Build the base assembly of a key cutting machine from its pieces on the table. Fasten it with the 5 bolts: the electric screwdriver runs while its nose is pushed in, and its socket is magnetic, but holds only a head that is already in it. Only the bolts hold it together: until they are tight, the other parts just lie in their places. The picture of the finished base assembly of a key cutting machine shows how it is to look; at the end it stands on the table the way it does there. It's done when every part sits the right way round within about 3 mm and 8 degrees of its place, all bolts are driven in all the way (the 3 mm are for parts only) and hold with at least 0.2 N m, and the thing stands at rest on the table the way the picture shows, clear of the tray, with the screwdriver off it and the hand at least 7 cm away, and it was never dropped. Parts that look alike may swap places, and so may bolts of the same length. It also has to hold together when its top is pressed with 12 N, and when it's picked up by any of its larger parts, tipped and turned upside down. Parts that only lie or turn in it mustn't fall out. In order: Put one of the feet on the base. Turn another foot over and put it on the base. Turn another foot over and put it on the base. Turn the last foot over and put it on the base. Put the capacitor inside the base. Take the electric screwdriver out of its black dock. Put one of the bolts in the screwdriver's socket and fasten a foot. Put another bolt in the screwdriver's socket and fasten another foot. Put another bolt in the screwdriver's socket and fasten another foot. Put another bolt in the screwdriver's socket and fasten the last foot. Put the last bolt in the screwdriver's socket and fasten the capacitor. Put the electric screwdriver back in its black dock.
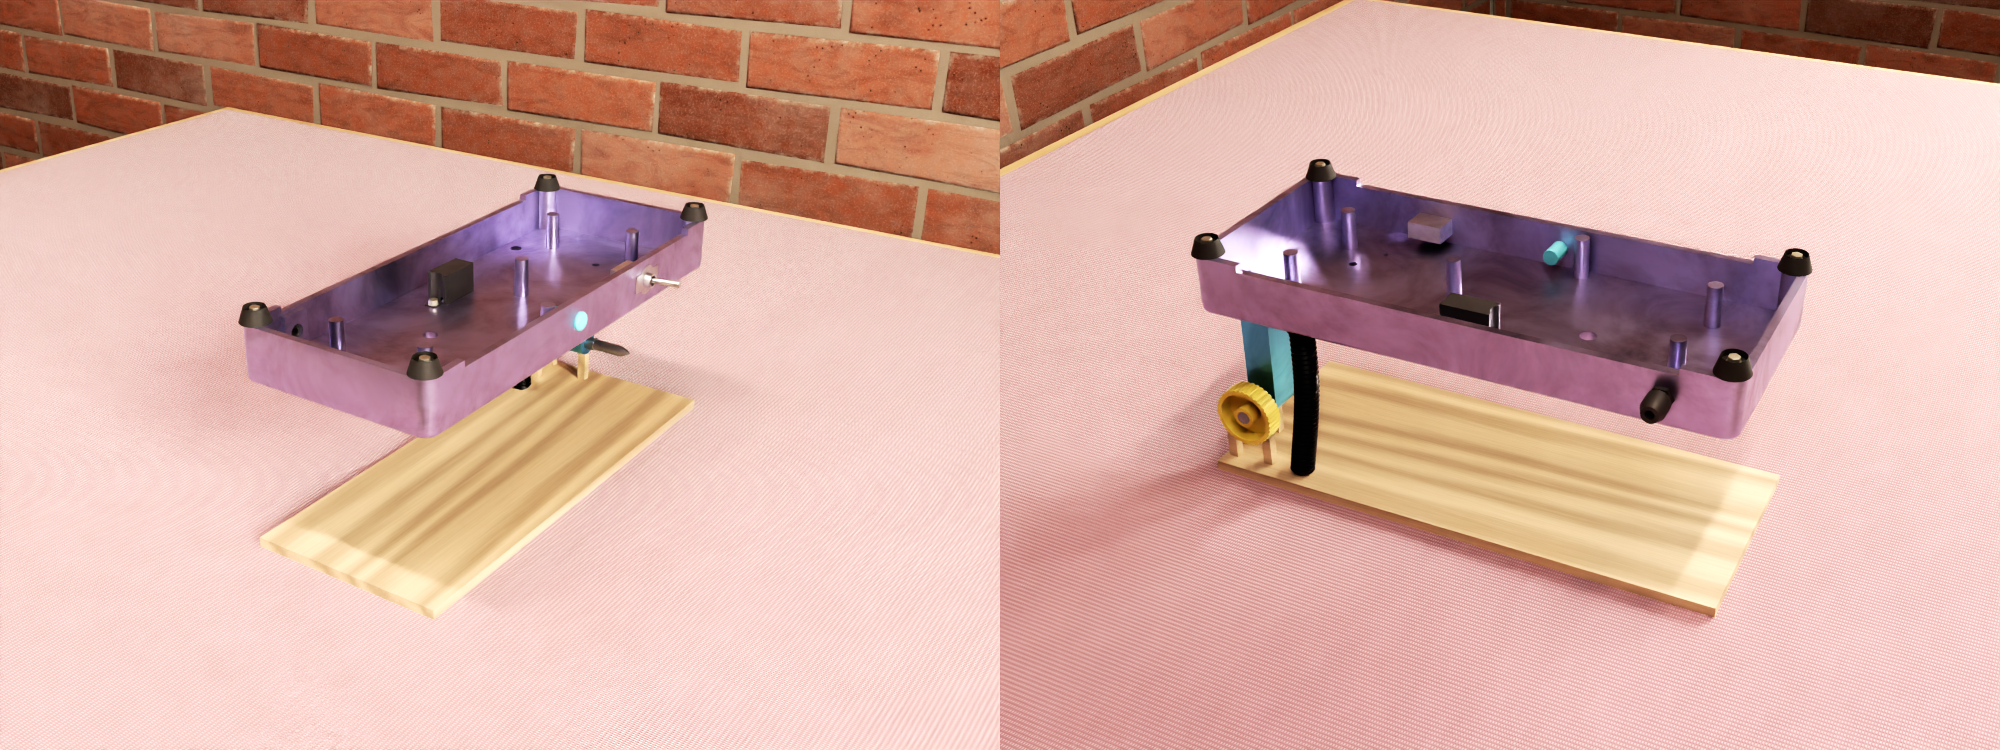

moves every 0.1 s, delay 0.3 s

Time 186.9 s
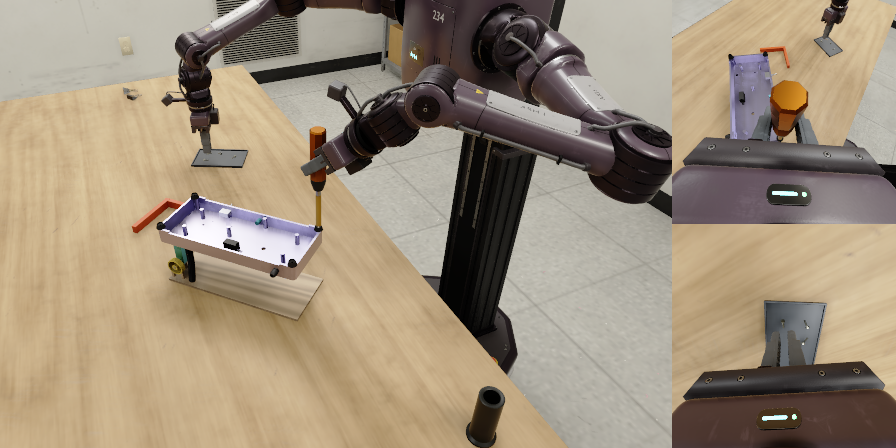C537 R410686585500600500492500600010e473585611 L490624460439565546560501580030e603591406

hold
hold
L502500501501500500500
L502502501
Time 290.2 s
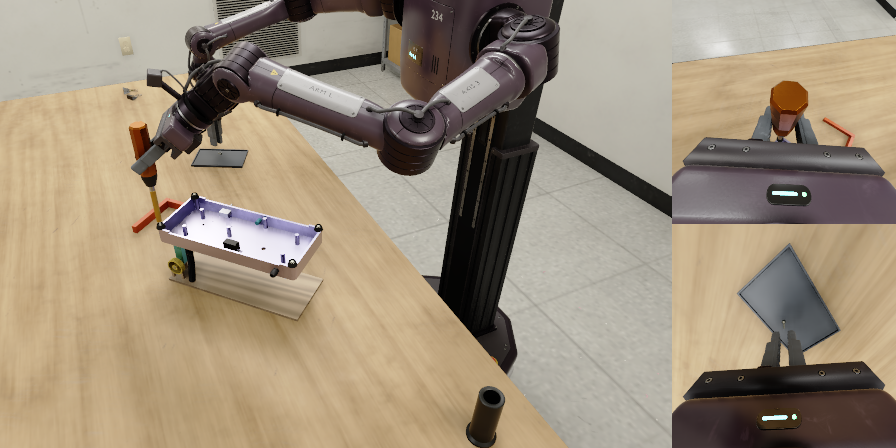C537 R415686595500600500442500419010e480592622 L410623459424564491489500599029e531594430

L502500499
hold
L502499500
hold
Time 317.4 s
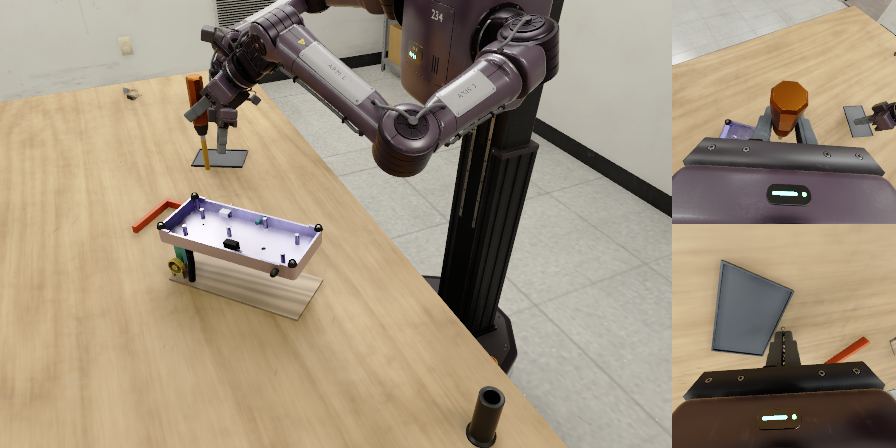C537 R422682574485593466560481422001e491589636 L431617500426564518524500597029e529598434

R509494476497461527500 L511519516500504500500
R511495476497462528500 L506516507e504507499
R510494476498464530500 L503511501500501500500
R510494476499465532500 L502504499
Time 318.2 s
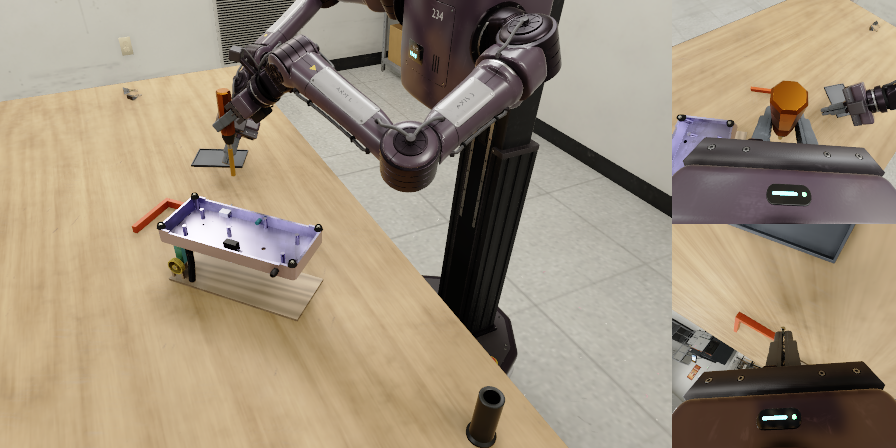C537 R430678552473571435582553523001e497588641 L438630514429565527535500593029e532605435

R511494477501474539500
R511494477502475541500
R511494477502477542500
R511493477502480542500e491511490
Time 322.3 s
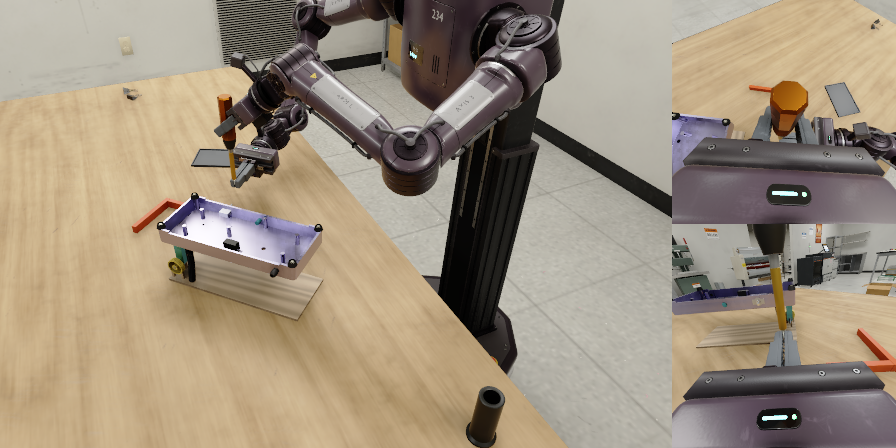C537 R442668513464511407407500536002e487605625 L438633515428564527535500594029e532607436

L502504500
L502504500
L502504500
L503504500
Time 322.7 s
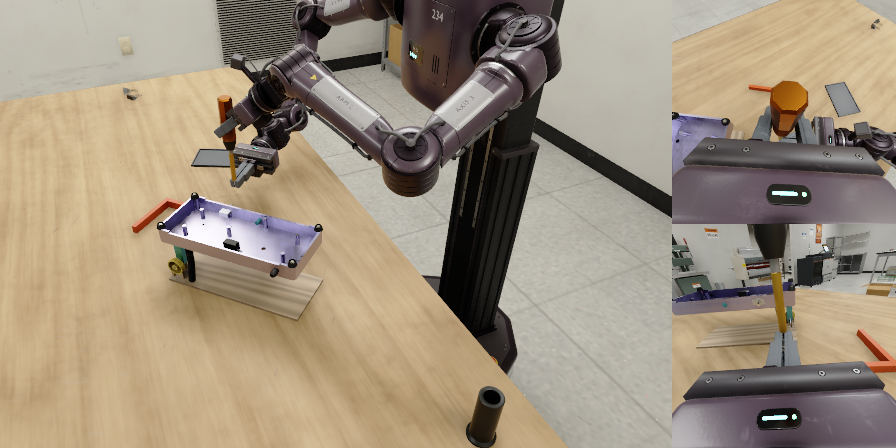C537 R442668513464511407407500536001e487605625 L438634515428564527535500594029e532608436

hold
L502504500
hold
hold
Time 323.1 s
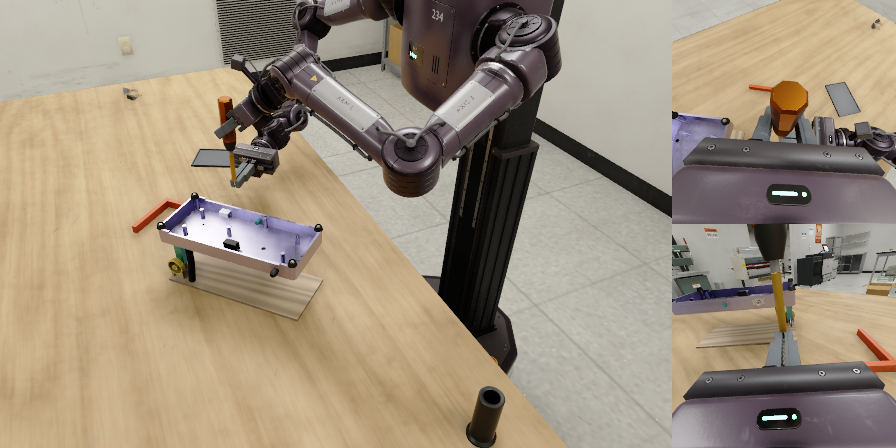C537 R442668513464511407407500536002e487605625 L438634515428564527535500594029e533608435

hold
hold
hold
R501497499499500501514
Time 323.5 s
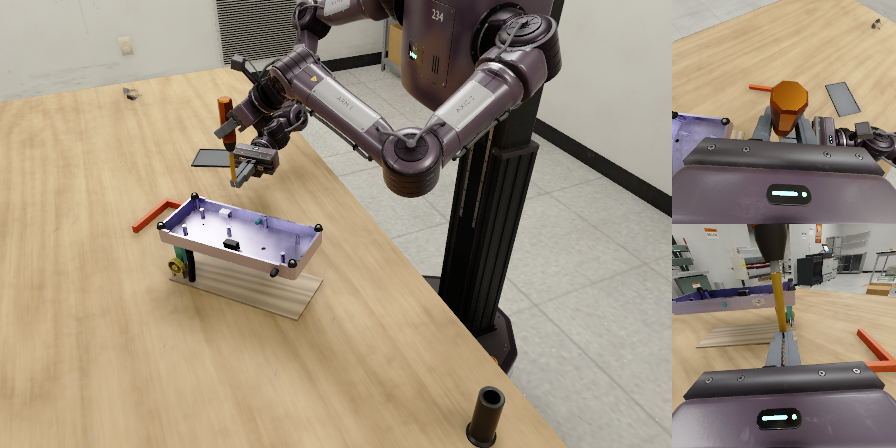C537 R442668513464511407407500536002e487605625 L438634515428564527535500594029e533608435

R501497499499500501510
hold
hold
hold
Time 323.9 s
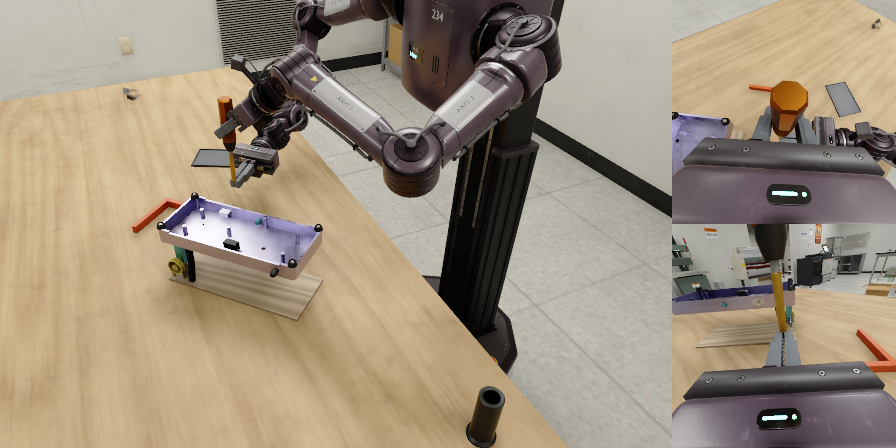C537 R441668513464511407407500536002e487605625 L438634515428564527535500594029e533608435

R501497499
hold
hold
hold
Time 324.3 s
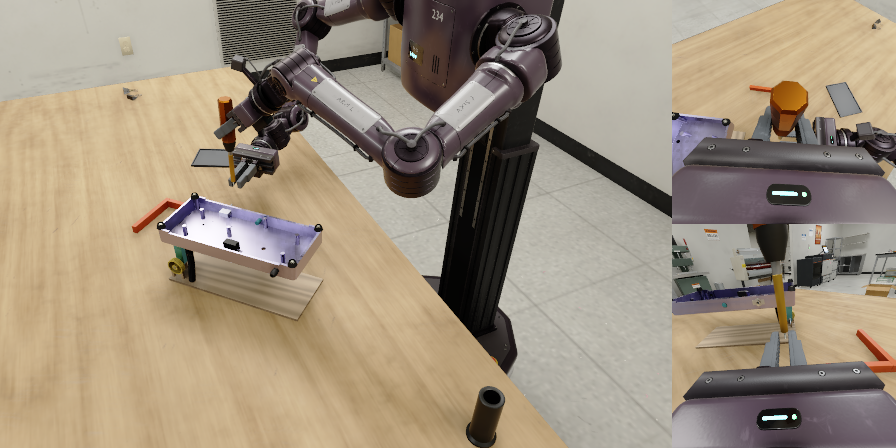C537 R441667512464510407407500536012e487605625 L438636515428564527536500593029e533608435

hold
hold
hold
hold
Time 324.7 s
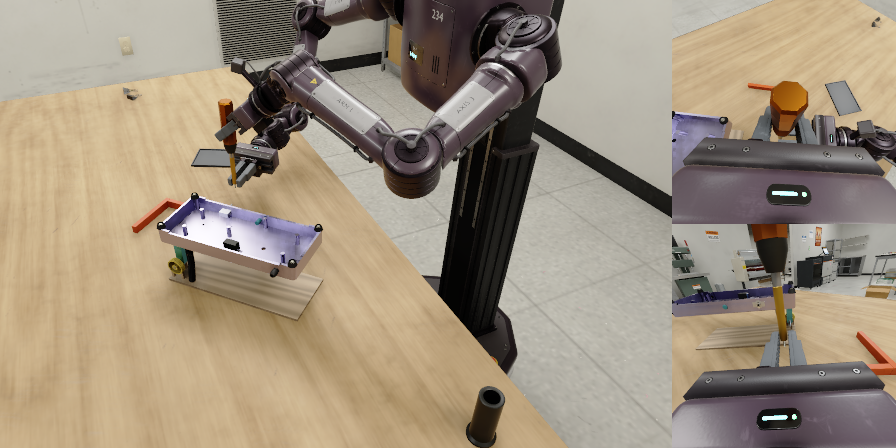C537 R441667513464510407407500536012e487605625 L438636515429564527535500594029e533608435

hold
hold
hold
hold
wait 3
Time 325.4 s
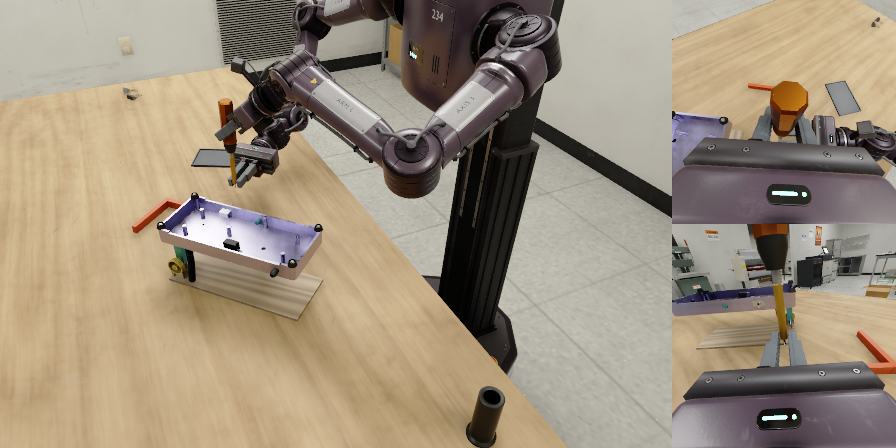C537 R442668513464510407407500536012e487605625 L438636515428564527535500594029e533608435

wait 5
R503499504 L502494499
R505500510500500500505 L502488499
R506499518 L502483497
R507497526500500500519 L502481494
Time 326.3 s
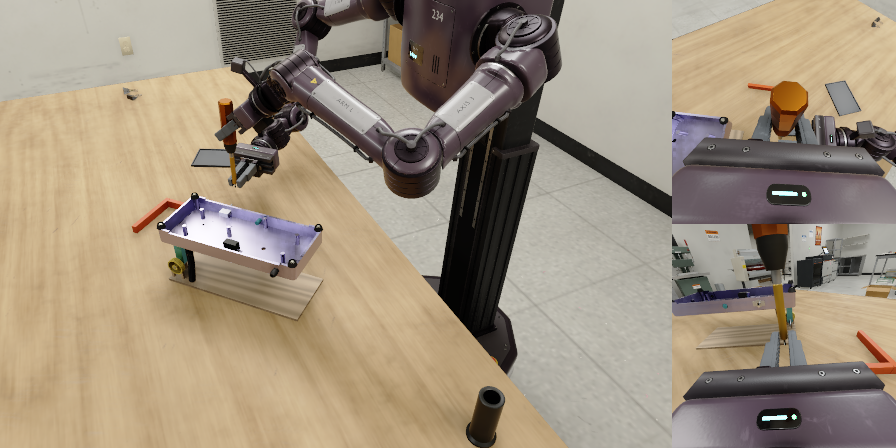C537 R442668513464510407407500536012e487605626 L438636515429564527535500594029e533608435

R507490532 L504479485500498500500
R505482536500499500533 L506478474500497500500
R503477536 L508477464500496501500
R503475534500500500515 L510478458500496501500
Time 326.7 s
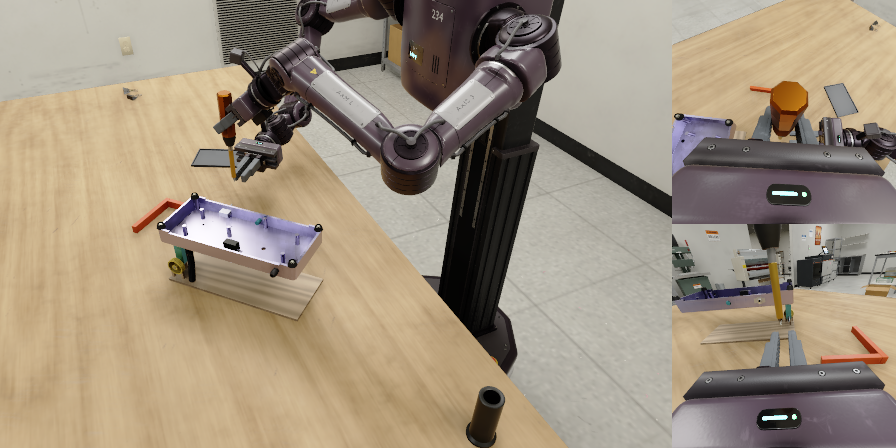C537 R444667523464511407407500536013e492601633 L439629513428564527535500594029e532605434

R503479526 L511480455500495500500e517489478
R502486516 L511481453500495500500
R501493508 L510485453500495500500
L510490452500495500500
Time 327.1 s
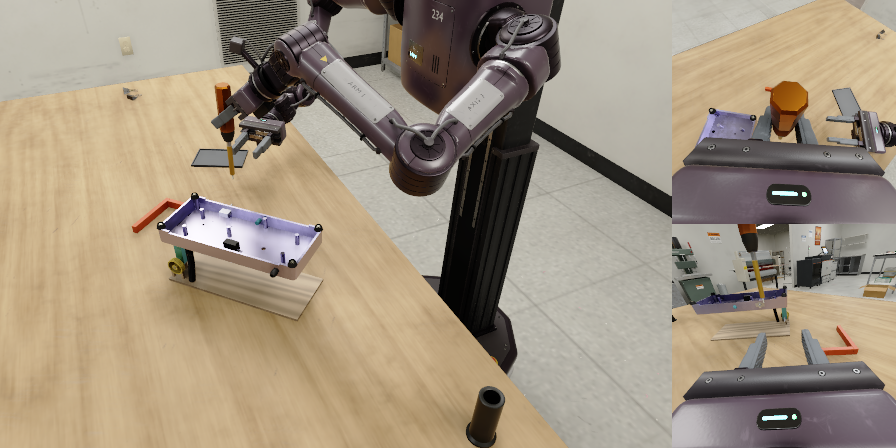C537 R445659537464511407407500536049e498592641 L441620499427564523530500595029e537603428

L510496452500495500500
L510501451500495500500
L511505452500495501500
L513507453500495501500
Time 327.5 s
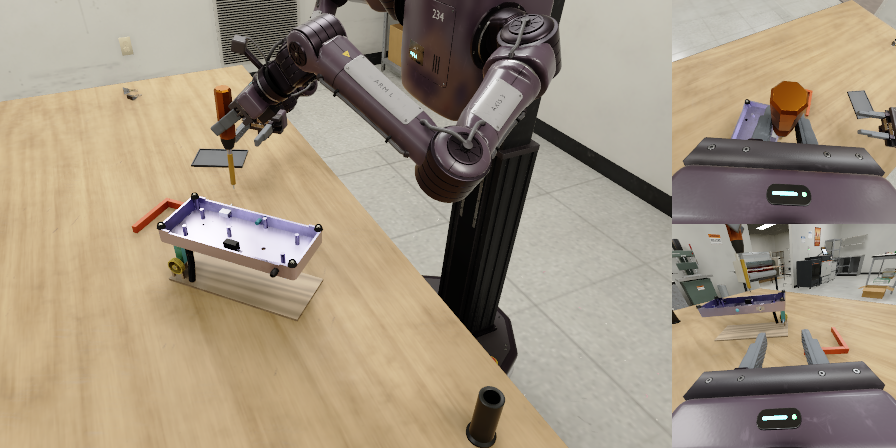C537 R445655542465511407407500536049e501588644 L446614475425564517522500598029e550599416

L511511462500496500500
L507514474
L504516487500499500500e513502497
L502515495
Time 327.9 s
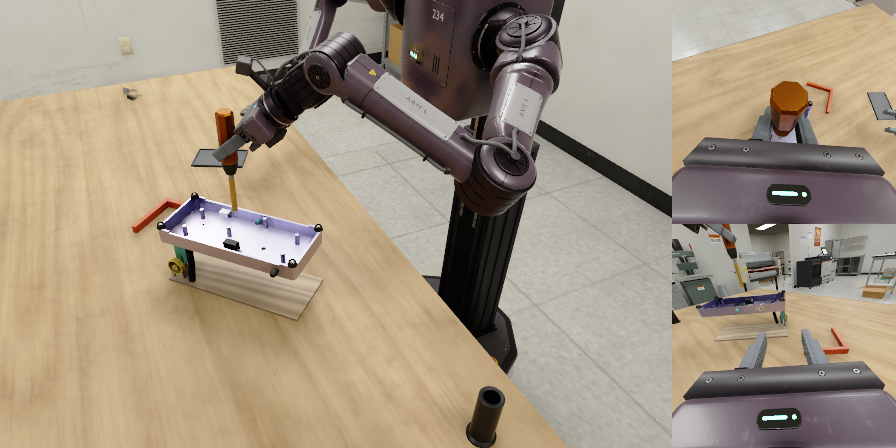C537 R445655541465511407407500536049e501588644 L450617454424564511514500599029e564600410

L502509499
L502503500
hold
hold
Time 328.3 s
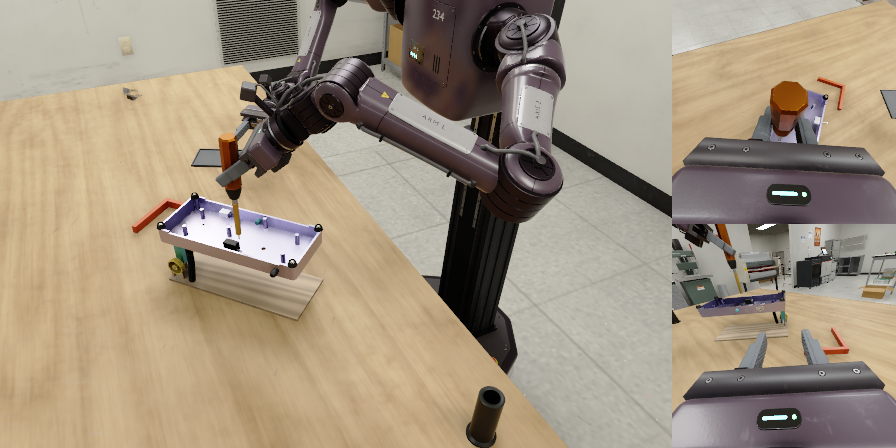C537 R445655541465511407407500536049e501588644 L451624449424564510513500599029e568602409

hold
hold
hold
hold
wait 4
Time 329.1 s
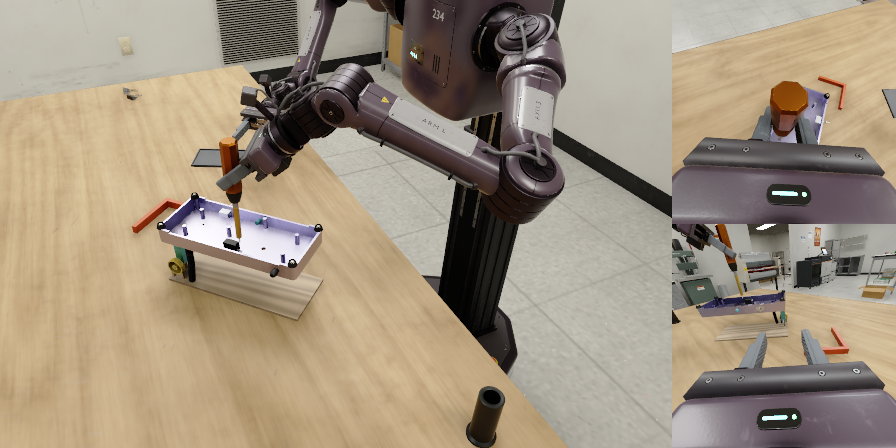C537 R445655541465511407407500536049e501588644 L451625449424564510513500599029e568602409

L502501500
L501505500
L501508500
L501508500
L501505500
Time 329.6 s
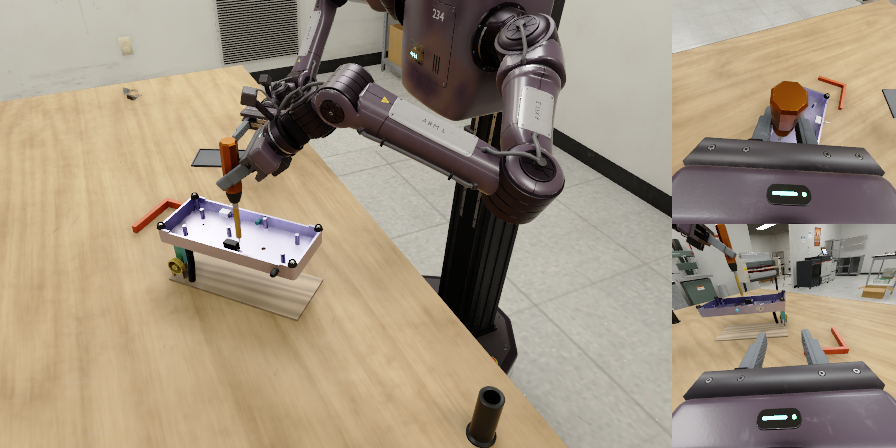C537 R445655541465511407407500536049e501588644 L451626449424564510513500599029e569602410

L502501500
hold
hold
hold
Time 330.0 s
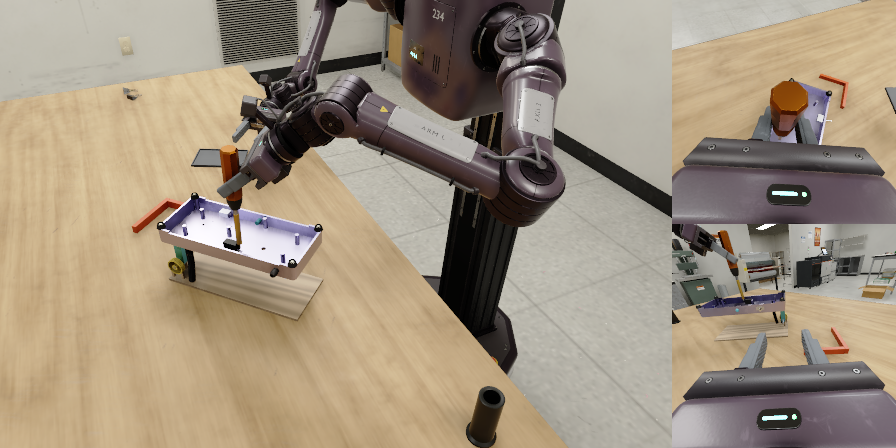C537 R445655541465511407407500536049e501588644 L451629449424564510513500599029e569603410

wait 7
L501498500
L501499499
L501500499
L502501500
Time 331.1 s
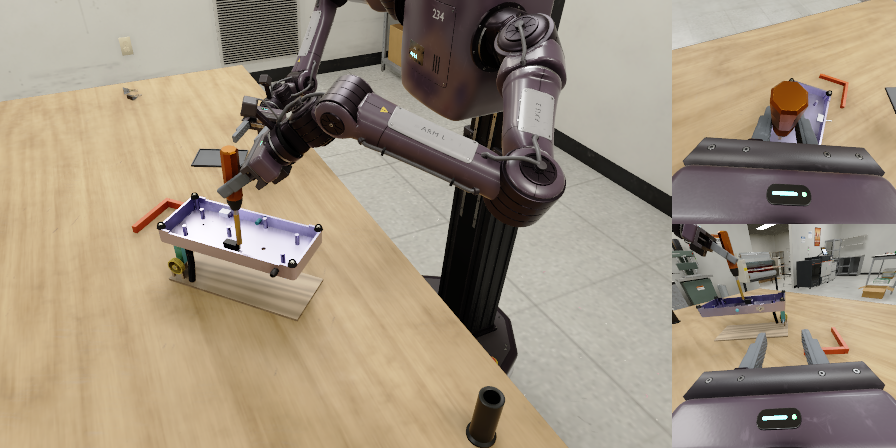C537 R445655541465511407407500536049e501588644 L451629449424564510513500599029e569603410

L502501500
L501501500
hold
L502500500
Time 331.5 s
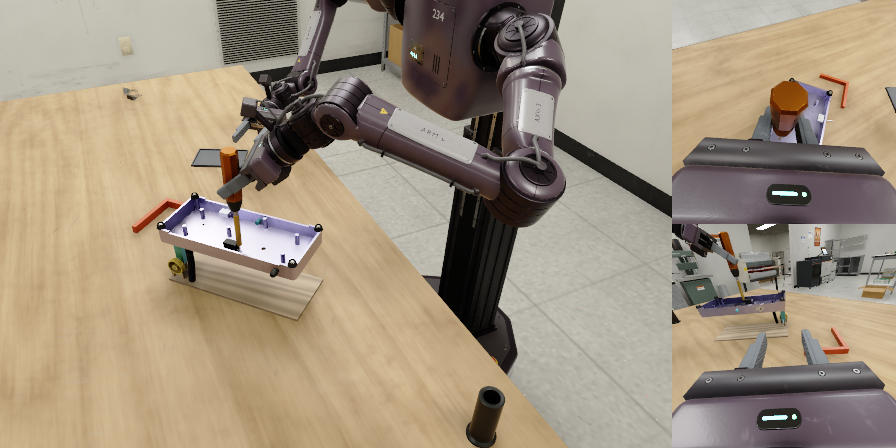C537 R445655541465511407407500536049e501588644 L451630449424564510513500599029e569604410

L502500500
hold
hold
L501500500
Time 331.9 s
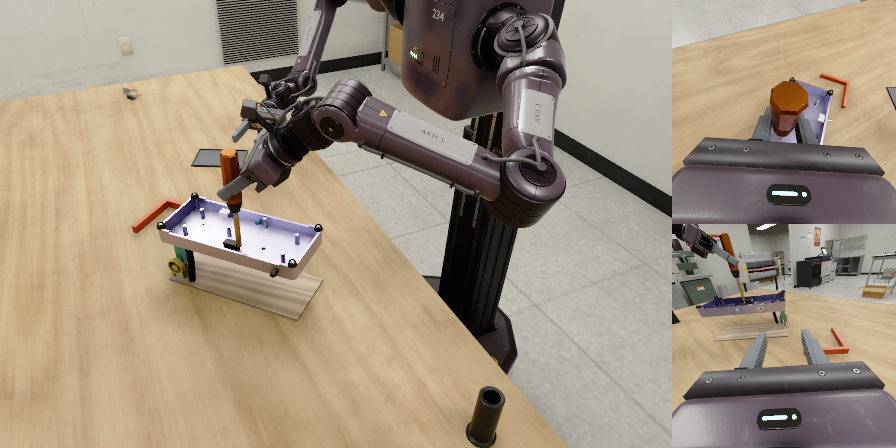C537 R445655541465511407407500536049e501588644 L451630449424564510513500599029e570604410

hold
hold
L502499500
hold
L502500500
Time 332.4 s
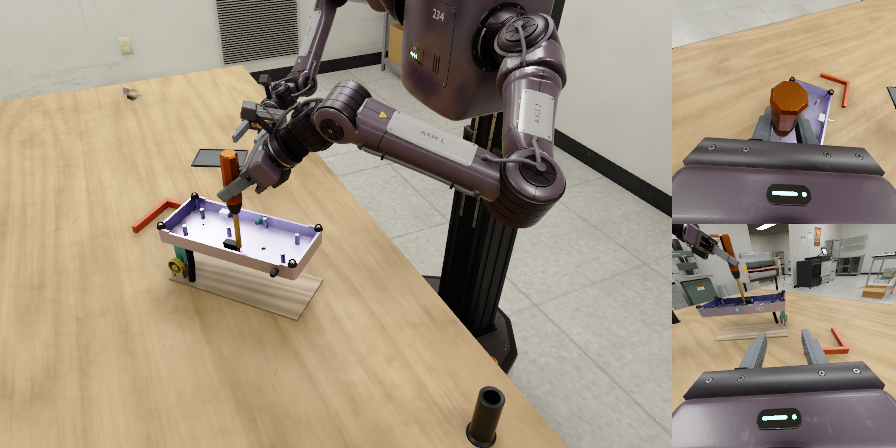C537 R445655541465511407407500536049e501588644 L450631449424564510513500599029e570604410

hold
hold
hold
hold
hold
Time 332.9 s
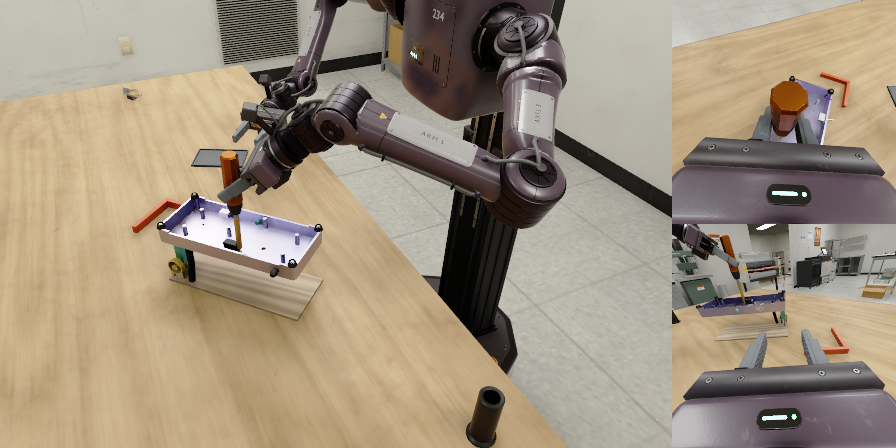C537 R445655541465511407407500536049e501588644 L451631449424564510513500599029e570604410

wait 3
L502499501
L502499502
L502500501
L502500500
L502500500
L502500500
hold
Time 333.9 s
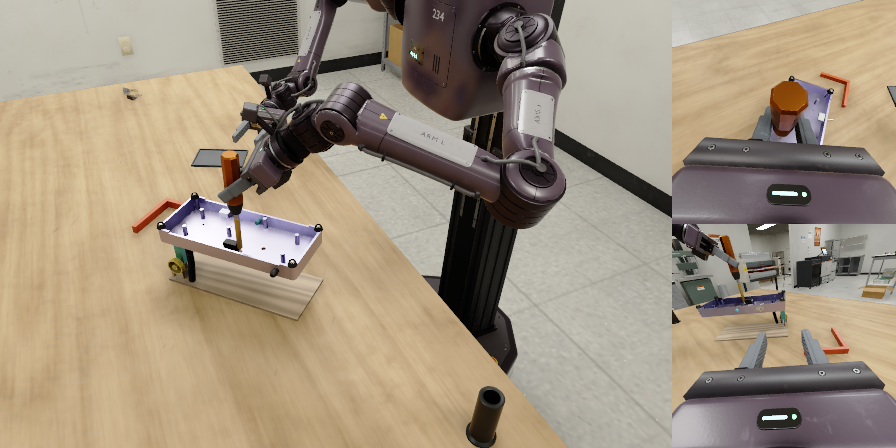C537 R445655541465511407407500536049e501588644 L451632449424564510513500599029e570604410

L501499499
L501500500
hold
L502500500
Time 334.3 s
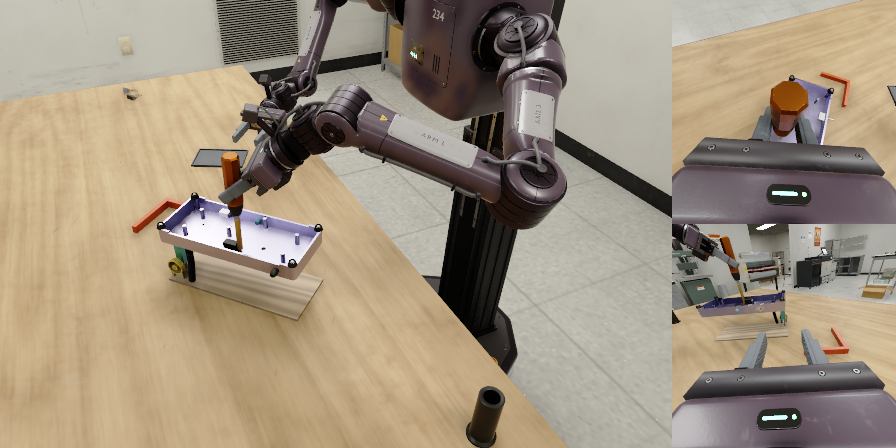C537 R445655541465511407407500536049e501588644 L451632449424564510513500599029e570605410

hold
L502501499
L502502499
hold
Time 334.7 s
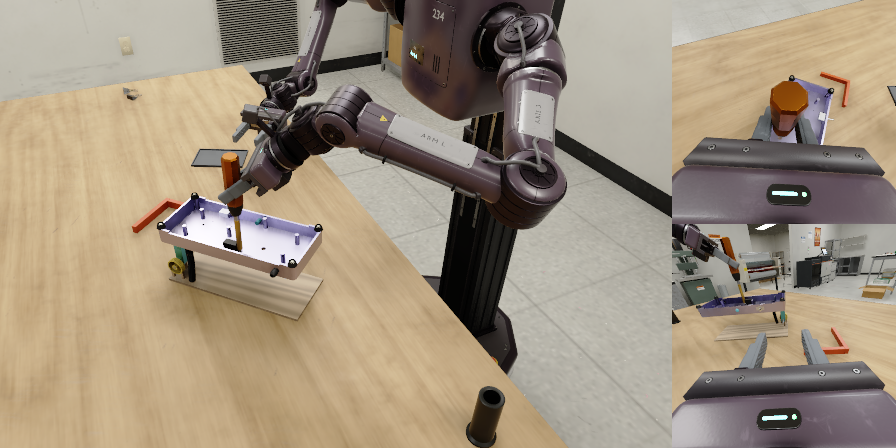C537 R445655542465511407407500536049e501588644 L451632449424564510513500599029e570605410

L501503500
hold
L501498500500500500500
hold
hold
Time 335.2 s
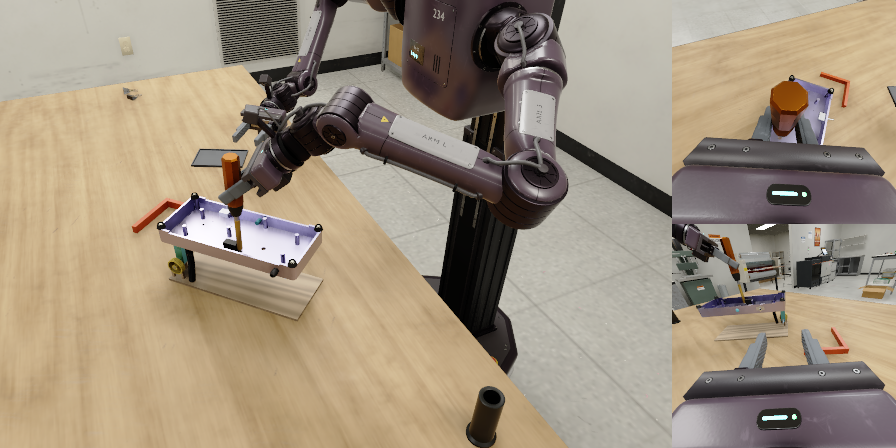C537 R445655542465511407407500536049e501588644 L451633449424564510513500599029e570605410

L502499500
hold
hold
hold
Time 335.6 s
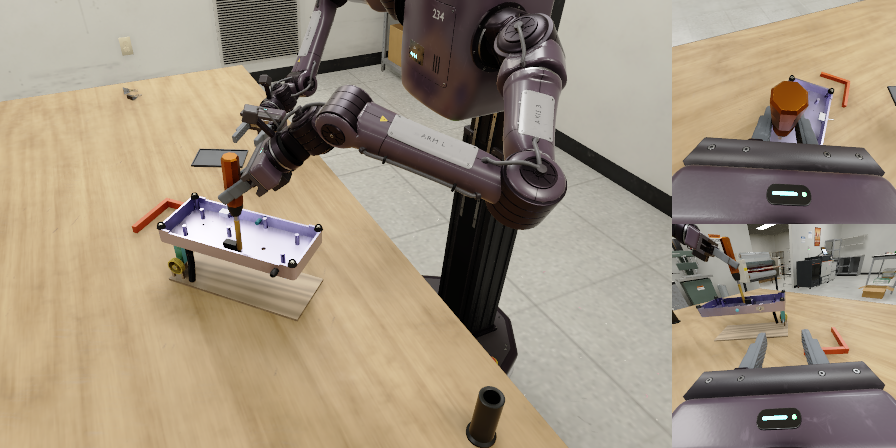C537 R445655541465511407407500536049e501588644 L451632449424564510513500599029e570605410

hold
L501498500
L501497500
L501497499
L501497499500500500500
L501498499
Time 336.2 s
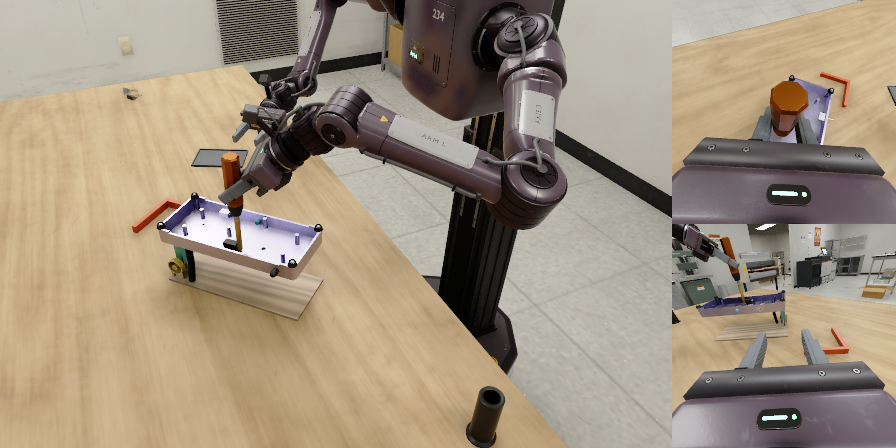C537 R445655541465511407407500536049e501588644 L451632449424564510513500599029e570605410

L501499500
L502500501
hold
L502500500
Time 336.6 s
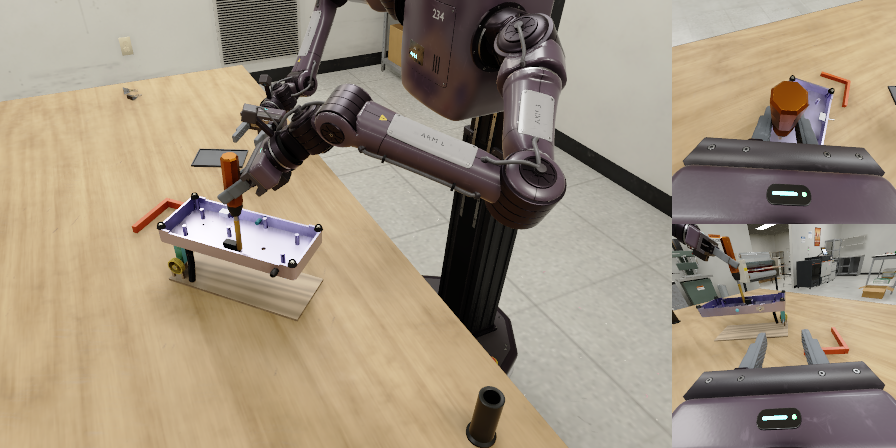C537 R445655541465511407407500536049e501588644 L451632449424564510513500599029e570605410

hold
L502500500
L502501500
hold
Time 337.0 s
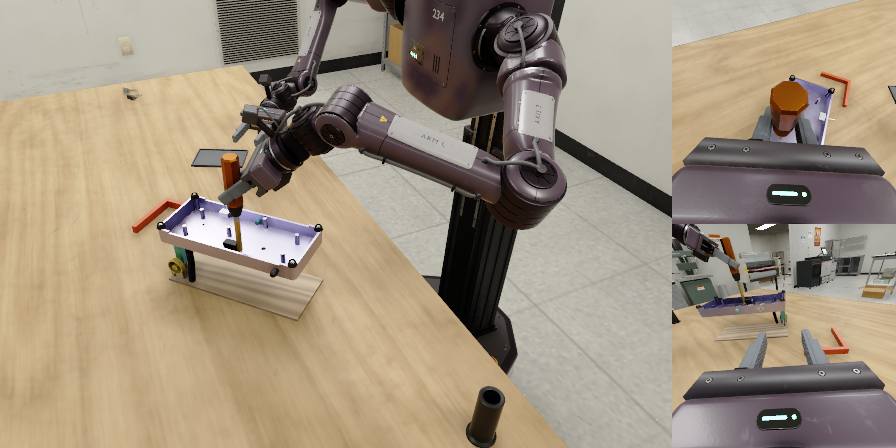C537 R445655541465511407407500536049e501588644 L451633449424564510513500599029e570605410

L501499500500500500500
hold
hold
hold
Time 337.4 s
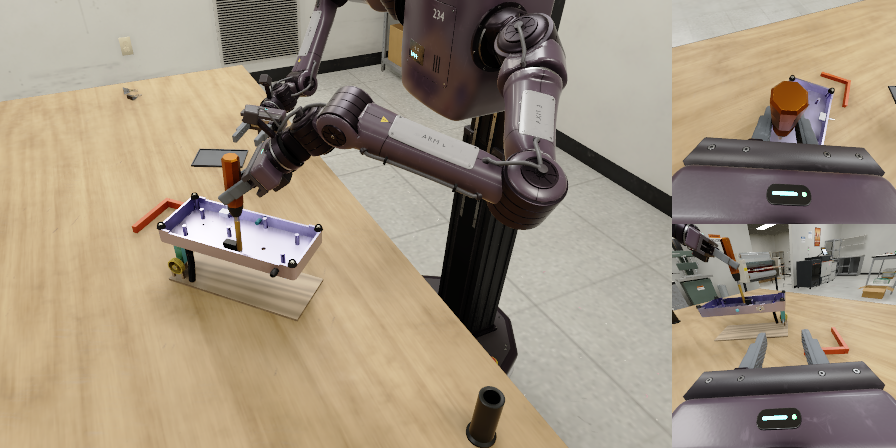C537 R445655542465511407407500536049e501588644 L451633449423564510513500599029e571605410

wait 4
L502501500
L502502500
L502503500
L501504499
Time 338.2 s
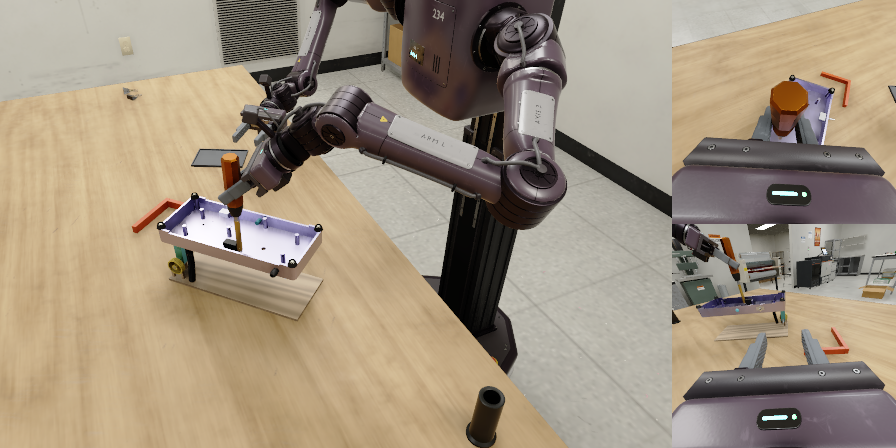C537 R445655541465511407407500536049e501588644 L451633449424564510513500599029e571605410

L501504499501500499500
L501504500
L501505500
hold
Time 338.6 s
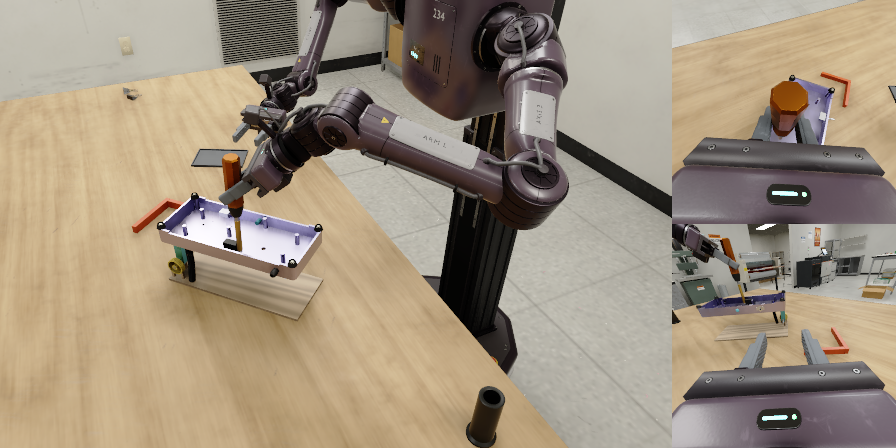C537 R445655542465511407407500536049e501588644 L451633449423563510513500599029e571605410

hold
hold
L502505500
hold
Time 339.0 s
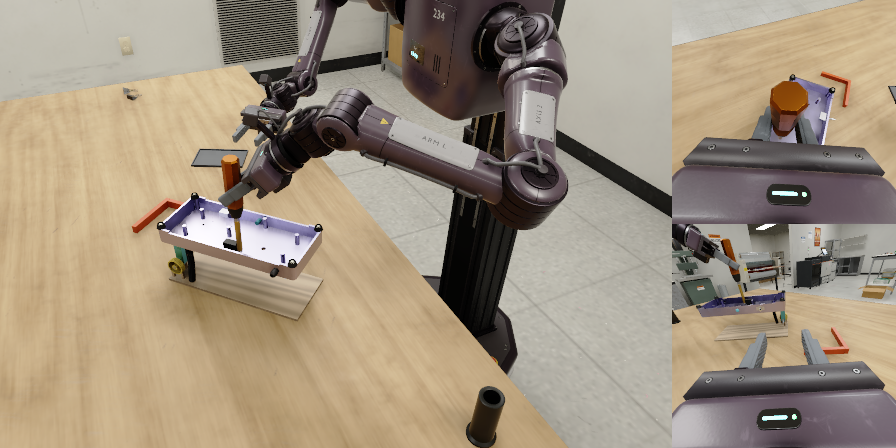C537 R445655542465511407407500536049e501588644 L451633449424564510513500599029e571605410

hold
hold
hold
hold
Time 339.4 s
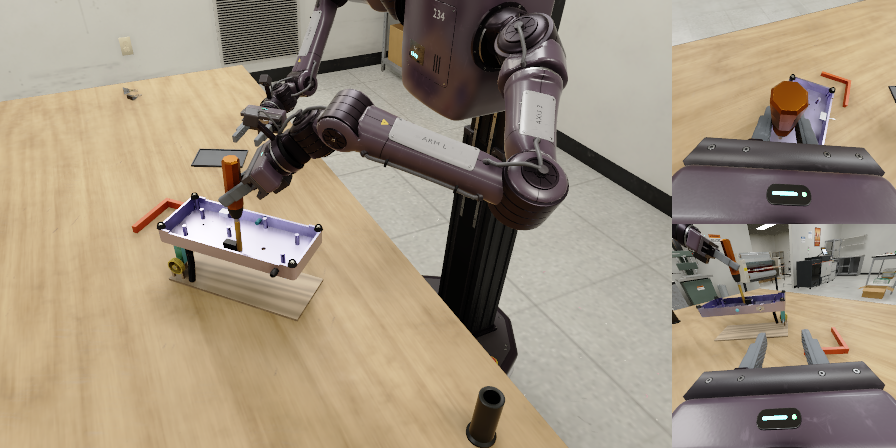C537 R445655542465511407407500536049e501588644 L451634449423563510513500599029e571605410

hold
L501505500
hold
hold
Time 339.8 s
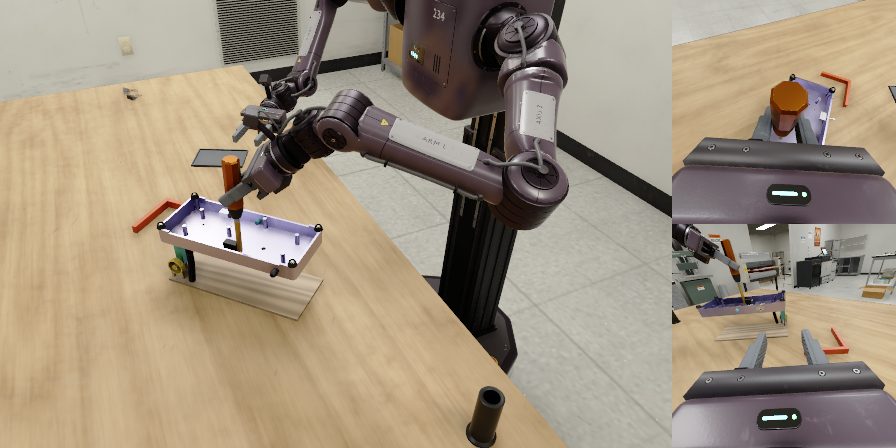C537 R445655542465511407407500536049e501588644 L451634449423564510513500599029e571605410

hold
hold
hold
L502504500
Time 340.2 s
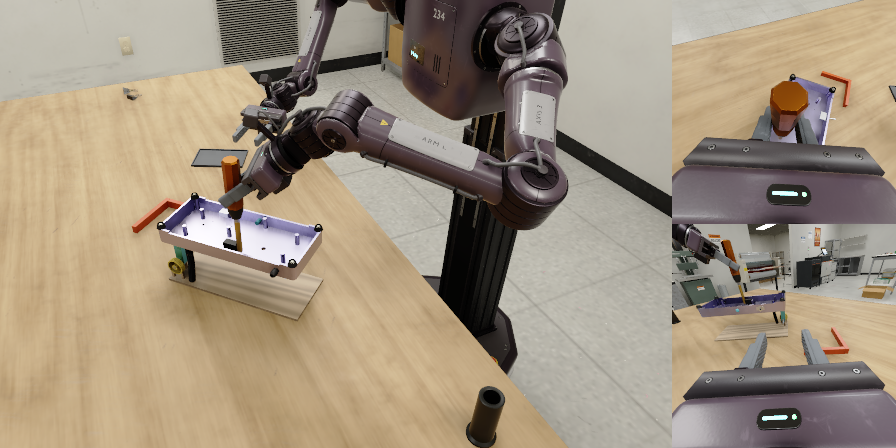C537 R445655542465511407407500536049e501588644 L451634449424564510513500599029e571606410

hold
L502505500
hold
hold
